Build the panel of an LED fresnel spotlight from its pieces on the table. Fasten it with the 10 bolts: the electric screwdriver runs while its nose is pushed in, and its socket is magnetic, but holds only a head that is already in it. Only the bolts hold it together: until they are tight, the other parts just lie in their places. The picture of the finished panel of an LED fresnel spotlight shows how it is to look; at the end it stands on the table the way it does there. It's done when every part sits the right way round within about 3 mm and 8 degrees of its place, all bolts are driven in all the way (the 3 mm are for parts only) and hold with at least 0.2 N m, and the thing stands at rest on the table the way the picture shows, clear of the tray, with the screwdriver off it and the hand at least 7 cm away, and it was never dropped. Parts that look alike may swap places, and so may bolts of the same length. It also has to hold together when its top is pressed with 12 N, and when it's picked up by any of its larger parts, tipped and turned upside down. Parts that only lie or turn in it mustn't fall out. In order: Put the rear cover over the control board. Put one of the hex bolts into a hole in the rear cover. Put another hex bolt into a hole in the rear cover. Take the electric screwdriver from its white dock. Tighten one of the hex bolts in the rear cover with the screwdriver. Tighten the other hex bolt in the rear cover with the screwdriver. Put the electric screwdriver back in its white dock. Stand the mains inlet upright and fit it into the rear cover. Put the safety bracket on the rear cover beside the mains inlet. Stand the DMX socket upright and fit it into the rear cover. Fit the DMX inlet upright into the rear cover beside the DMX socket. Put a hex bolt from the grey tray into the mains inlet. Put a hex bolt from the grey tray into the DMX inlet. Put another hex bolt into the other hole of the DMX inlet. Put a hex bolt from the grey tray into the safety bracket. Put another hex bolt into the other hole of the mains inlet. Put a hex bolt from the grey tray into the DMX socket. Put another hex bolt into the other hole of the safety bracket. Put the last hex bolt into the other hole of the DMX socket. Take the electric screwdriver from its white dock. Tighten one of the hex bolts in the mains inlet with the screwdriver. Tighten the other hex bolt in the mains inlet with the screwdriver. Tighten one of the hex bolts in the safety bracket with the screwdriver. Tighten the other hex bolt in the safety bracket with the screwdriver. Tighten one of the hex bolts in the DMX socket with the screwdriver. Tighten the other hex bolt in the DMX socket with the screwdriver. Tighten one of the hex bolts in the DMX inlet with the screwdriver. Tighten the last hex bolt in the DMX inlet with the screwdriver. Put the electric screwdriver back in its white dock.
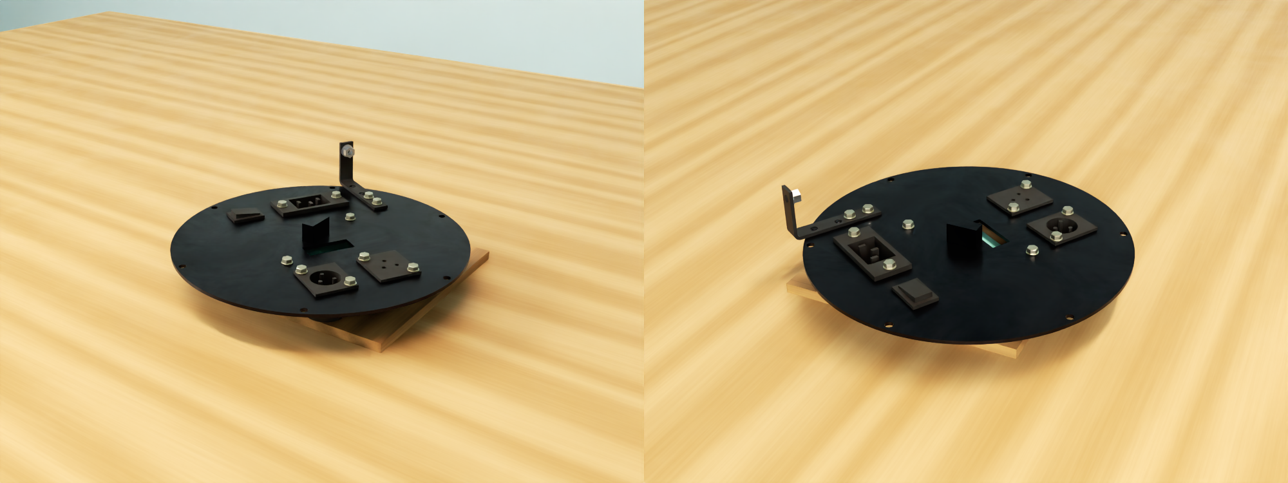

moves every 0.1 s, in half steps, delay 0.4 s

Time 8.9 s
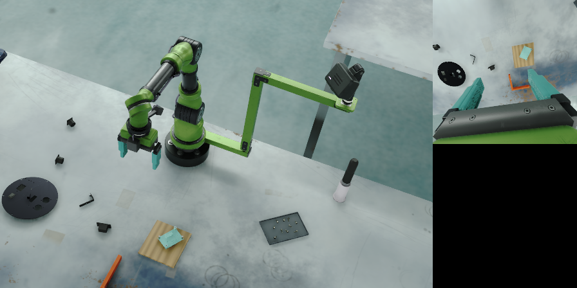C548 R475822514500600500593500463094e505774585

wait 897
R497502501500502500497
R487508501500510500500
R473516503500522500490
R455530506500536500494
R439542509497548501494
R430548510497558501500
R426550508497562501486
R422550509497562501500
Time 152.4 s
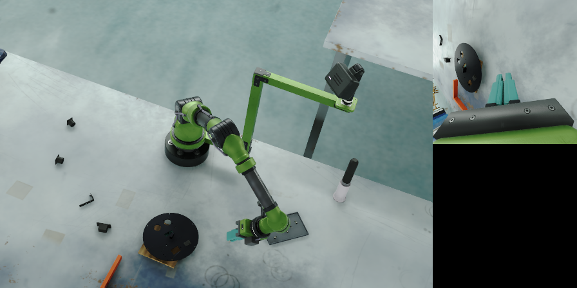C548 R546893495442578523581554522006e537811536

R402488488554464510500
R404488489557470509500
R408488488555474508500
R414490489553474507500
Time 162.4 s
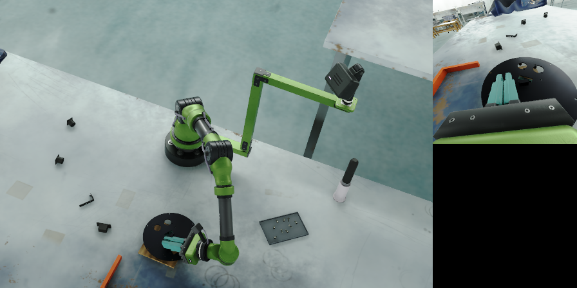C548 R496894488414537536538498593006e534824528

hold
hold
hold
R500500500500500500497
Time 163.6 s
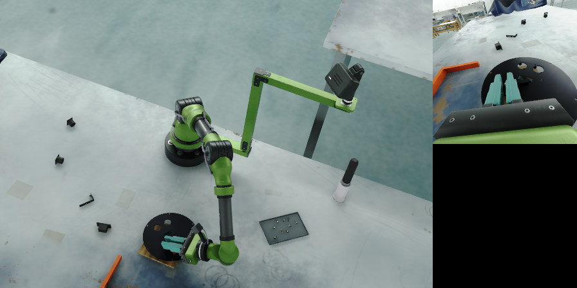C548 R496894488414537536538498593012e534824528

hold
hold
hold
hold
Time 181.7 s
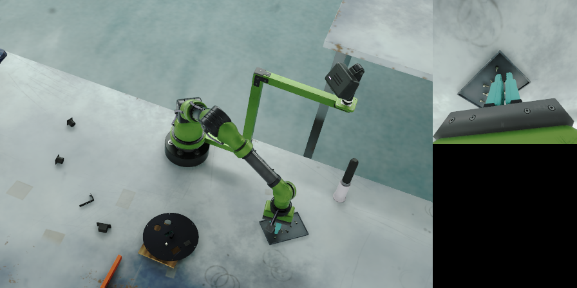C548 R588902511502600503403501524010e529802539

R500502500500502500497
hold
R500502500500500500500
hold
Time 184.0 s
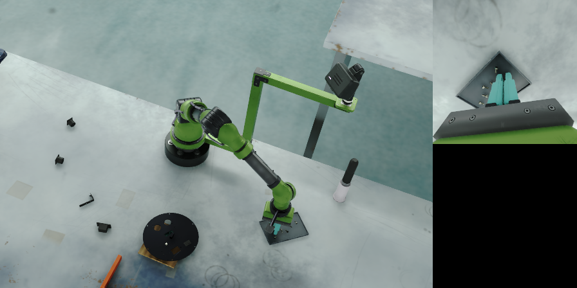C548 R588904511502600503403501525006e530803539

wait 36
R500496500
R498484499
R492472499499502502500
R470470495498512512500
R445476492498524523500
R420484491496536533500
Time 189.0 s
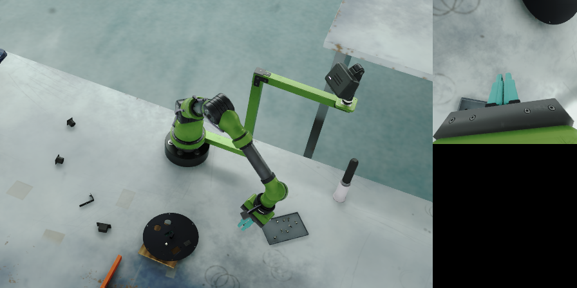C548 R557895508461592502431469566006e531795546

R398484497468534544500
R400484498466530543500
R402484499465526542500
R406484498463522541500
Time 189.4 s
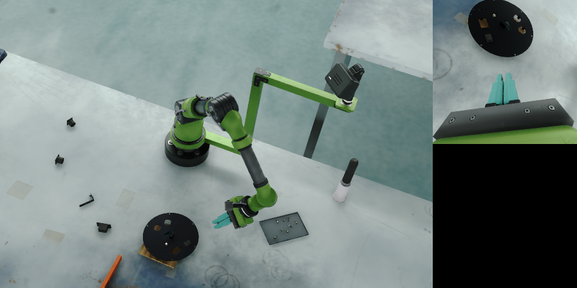C548 R537892506437578502460466585006e534795548

R416488500467518536500
R442500499477512527500
R466514500485508516500
R485522501
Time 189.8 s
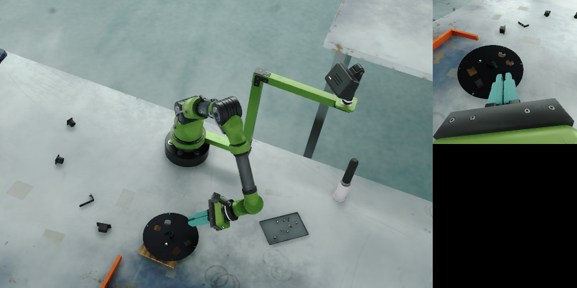C548 R513888506414552502493484599006e537797547

R496522500499500502500
R502514501
R502506501500500500500
hold
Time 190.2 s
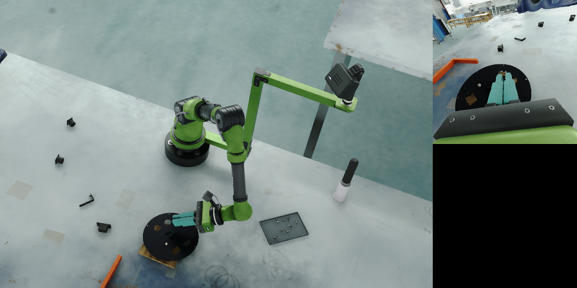C548 R502889506407536503503500600006e540802544

R500500500
hold
hold
hold
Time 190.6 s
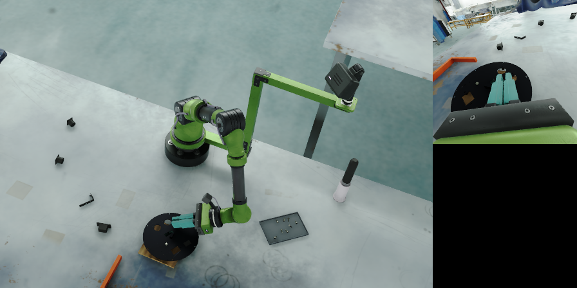C548 R502892506407536503503500600006e541805542

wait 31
R501500498
R501500496501500498500
hold
hold
hold
hold
hold
hold
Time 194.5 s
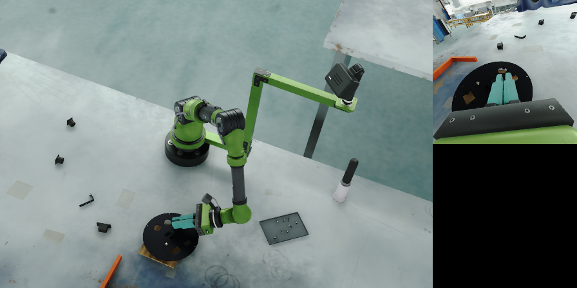C548 R502892506407537503503499600006e541804542

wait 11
R500504500
R500506500
R500506500
R500506500
R500506500
R500504500
R500504500
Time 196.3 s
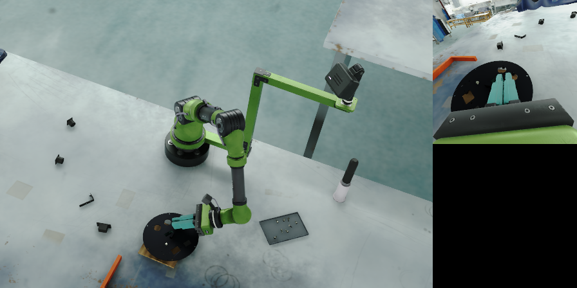C548 R502892506407537503503500600006e541805542

hold
R500502500
hold
hold
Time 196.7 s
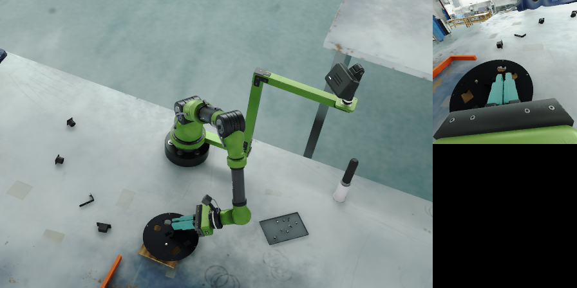C548 R502893506407537503503500600006e541806541

hold
Re514500508
hold
hold
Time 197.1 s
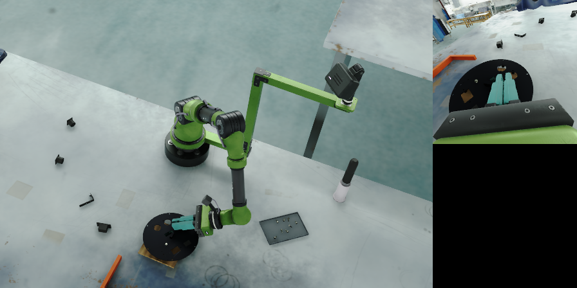C548 R502894506407537503503500600006e541806541

hold
hold
hold
hold
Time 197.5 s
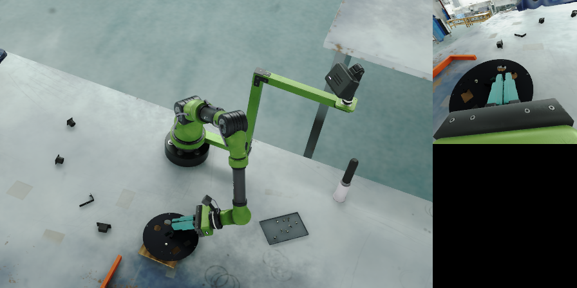C548 R502894505407537503503500600006e543806542

hold
hold
hold
hold
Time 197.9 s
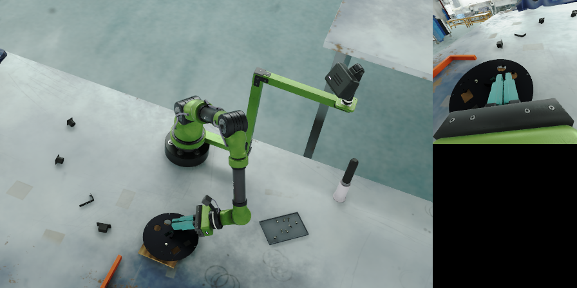C548 R502894505407537503503500600006e543806542

R500500500500500500514
R500500500500500500506
hold
hold
R500500500500500500495
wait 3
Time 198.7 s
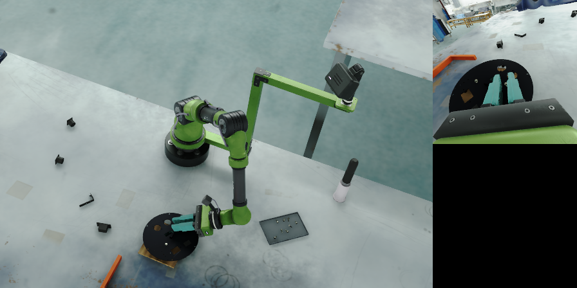C548 R502894506407537503503500600020e543806542

hold
R500500500500500500497
hold
hold
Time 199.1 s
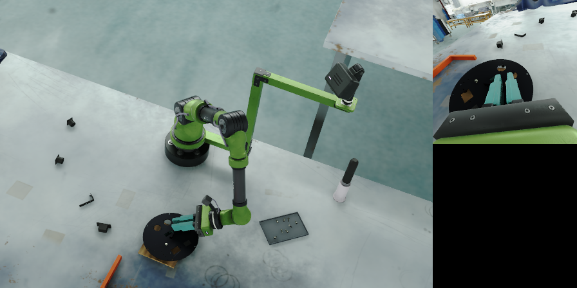C548 R502894506407537503503500600012e543806542

R500500500500500500507
hold
hold
hold
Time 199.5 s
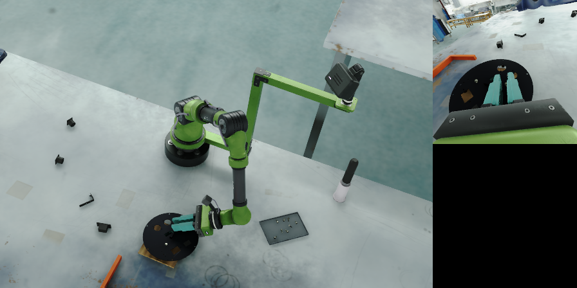C548 R502894506407537503503500600015e543806542

hold
hold
hold
hold
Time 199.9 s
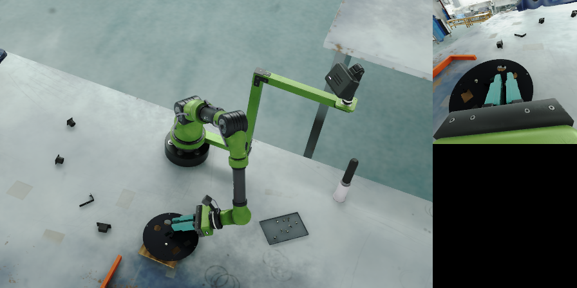C548 R502894506407537503503500600012e543806542

hold
hold
hold
hold
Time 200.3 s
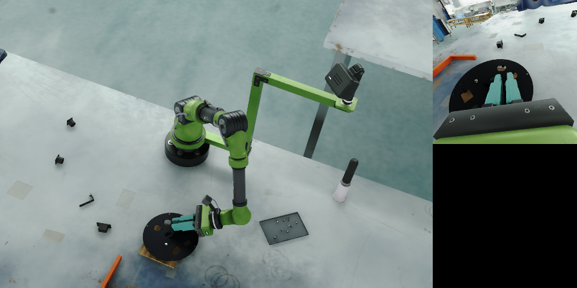C548 R502894506407537503503500600012e543806542

hold
hold
hold
hold
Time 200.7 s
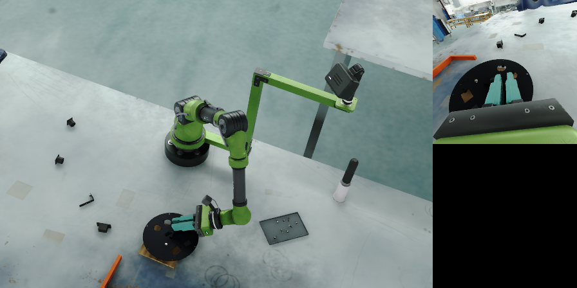C548 R502894506407537503503500600012e543806542

hold
hold
hold
hold
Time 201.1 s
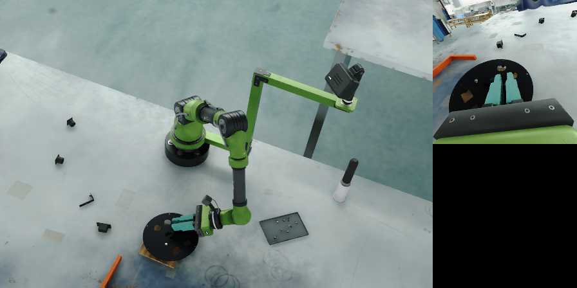C548 R502894506407537503503500600012e543806542

hold
hold
hold
hold
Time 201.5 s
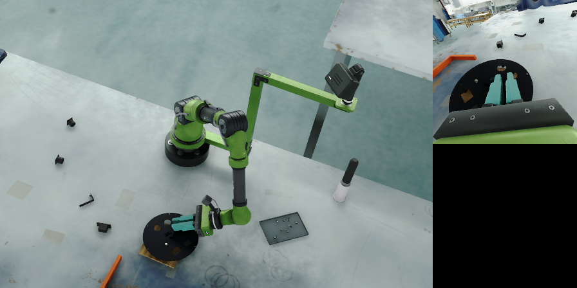C548 R502894506407537503503500600012e543806542

hold
hold
hold
hold
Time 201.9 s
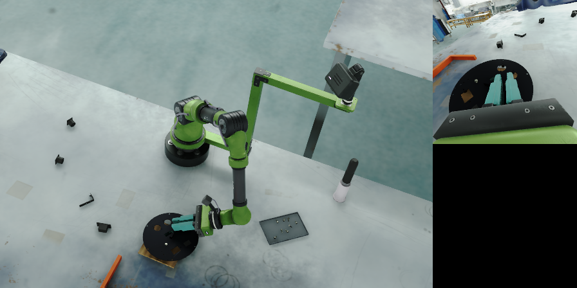C548 R502894506407537503503500600012e543806542

hold
hold
hold
hold
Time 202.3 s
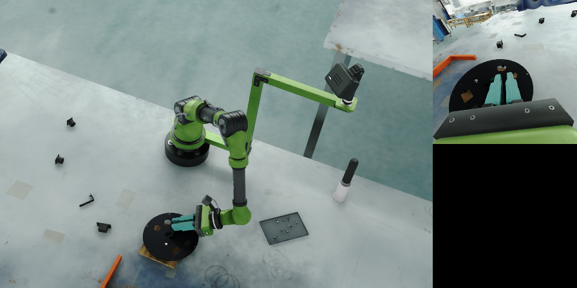C548 R502894506407537503503500600012e543806542

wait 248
R500494500
R500480500
R504464500501500498504
R513450501502500494500
R525438501506502490503e480456531
R539426500509502486500
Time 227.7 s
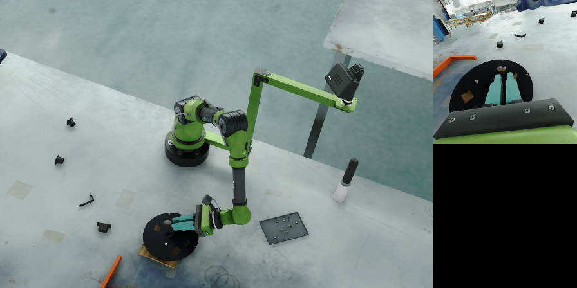C548 R502893506407537503503500600012e543806542

R548418499510502485500e474454539
R549414500511502483500e471458536
R551414502511502483505
R555416502511500483500
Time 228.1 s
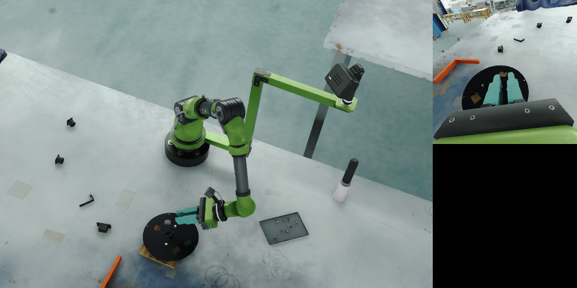C548 R506881506409542505503496600016e540798547

R566422502512500481508e493482523
R576434503516500476500
R585446507518500470504e496500499
R597460509517500468500
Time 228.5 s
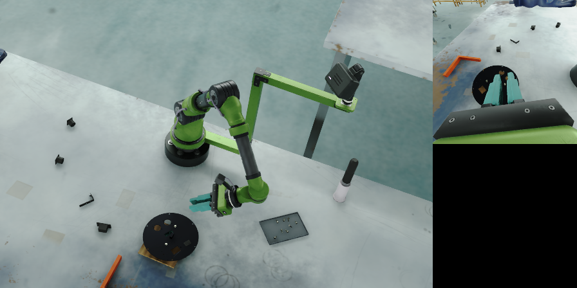C548 R517863506416553509503488599015e535789556

R603474512517498466504
R608486516517496466500
R609494518516496463505
R610500521514496463500e513522477
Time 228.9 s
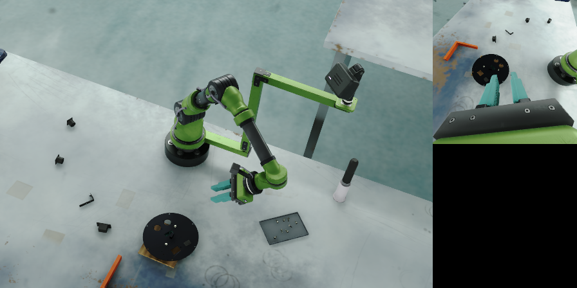C548 R534849507428567515499477597027e534787559

R609502523514496465504
R608504526512496464500
R608504531510496463503
R607504533510496463500
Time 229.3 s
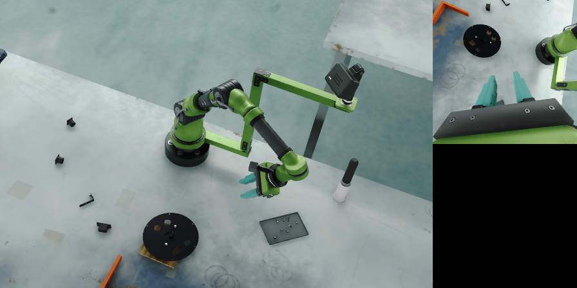C548 R557846510447582523489467594036e538790557

R607504535510494463504
R606504536507494464500e508518484
R605504538505494464504
R605504540504494463500
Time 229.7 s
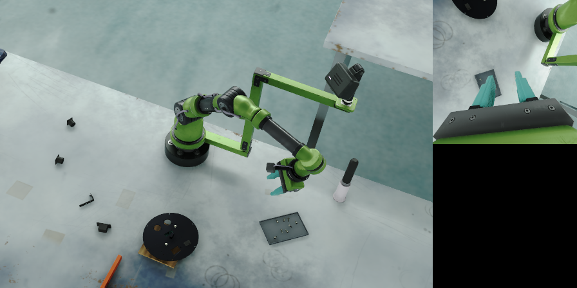C548 R581846516469591529476463590043e541794553

R604504542504494463500
R602506546504496463500
R601506549502496462503
R598506551499496463500e502508494
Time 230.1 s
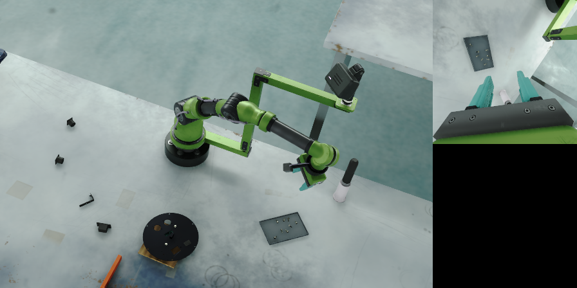C548 R601847524489594533464466587051e545798551

R598502552499496463500
R595498554499496463500
R592496557498496465500
R584496554498498467500
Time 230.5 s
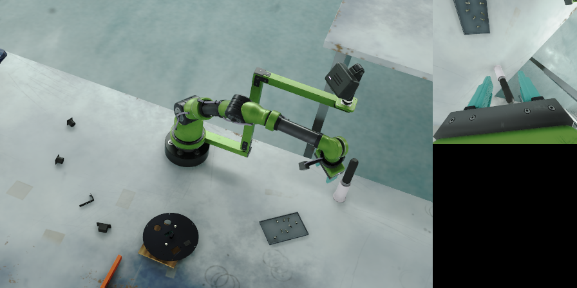C548 R622848533513593535452475584054e547800551

R570496546496498471500e506510496
R549496534497498480500
R531498520499500487500
R515498510
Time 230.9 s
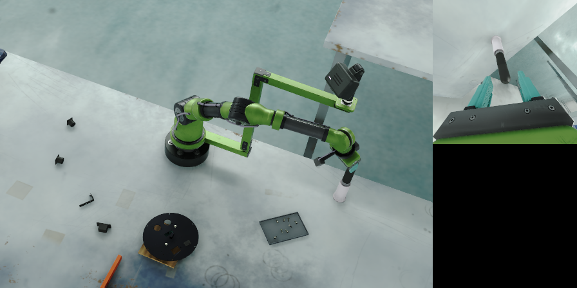C548 R645847547537586535443491582054e550801551

hold
hold
R500502500
hold
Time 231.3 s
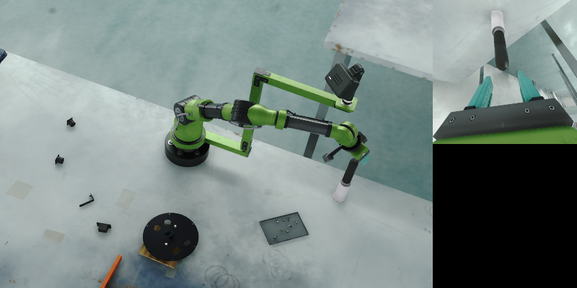C548 R654846553548581535441500581054e551803551

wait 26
R500502500
R500512500
R500526500500500500495
R501540503
R501550503500500500490
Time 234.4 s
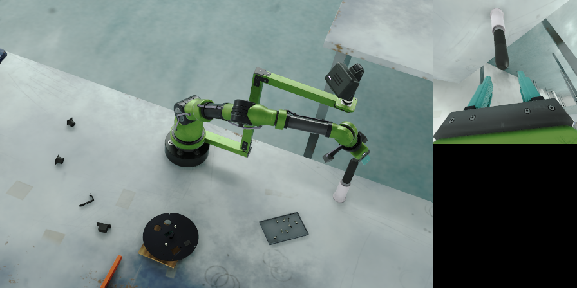C548 R654846553548581534442500581054e551803551

R500548500
R500542500500500500496
R500532500
R498520499
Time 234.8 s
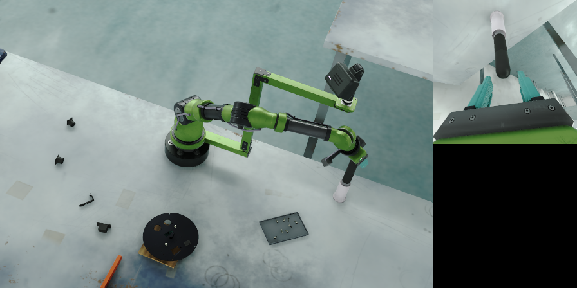C548 R654853553548581534442500581050e551804550

R498508499
R500502500500500500460
hold
hold
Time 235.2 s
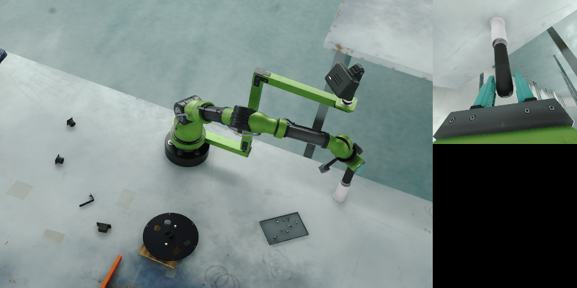C548 R654861553548581535442500581040e551806548

hold
hold
hold
hold
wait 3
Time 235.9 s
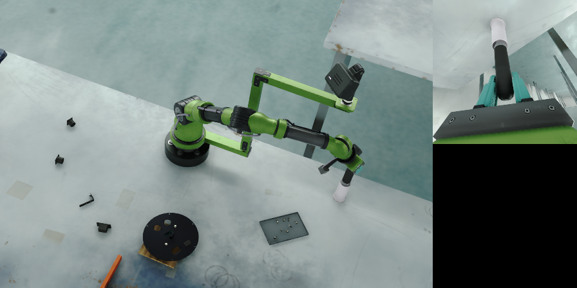C548 R654861553548581534442500581033e551806547

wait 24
R500488500
R500474500
R500450500
R500432500
R501422498
R501420498
R489430489499504502500
R473442477500512504500e481480505
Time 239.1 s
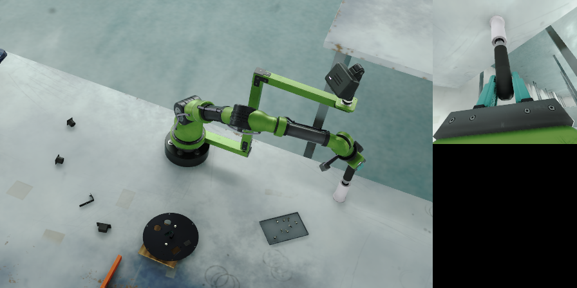C548 R654858553548581535442500581033e551805549

R450466457500522511500
R430490443501530515500
R417504436501536520500
R411504436501536520500
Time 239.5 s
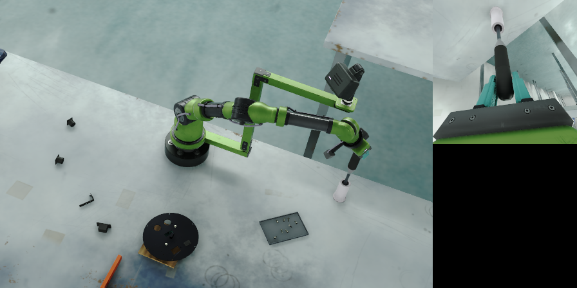C548 R653840553547581534442499582033e551801553

R410504438500536517500
R410506440498538516500
R408506443499538515500
R407504445499538515500
